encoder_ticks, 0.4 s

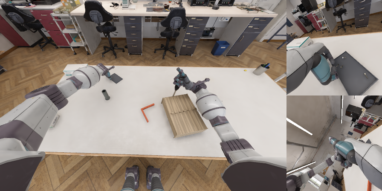R joints 29 32 -16 79 145 -89 1, 552 -200 301, -68 67 29, 73 66 18, 0, tips 87 116 98, 31 46 91, 7 37 75. L joints 67 35 -72 52 37 -47 75, 899 389 16, 9 -15 -98, -80 -60 2, 2, tips 24 -42 133, 27 -75 136, 9 -54 93. Torso joints 553. Base. Camera 122 2 763, 59 1 -81, 2 -100 0
2373,2414,1863,2950,3694,1039,2063,0,87,116,98,31,46,91,7,37,75,2808,2443,1225,2643,2466,1519,2902,2,24,-42,133,27,-75,136,9,-54,93,553,0,0,2048

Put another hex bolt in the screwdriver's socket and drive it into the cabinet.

2370,2410,1864,2946,3700,1040,2068,0,83,118,99,31,47,86,8,41,73,2809,2442,1225,2642,2466,1519,2901,2,24,-43,133,27,-75,136,9,-54,93,552,0,0,2048
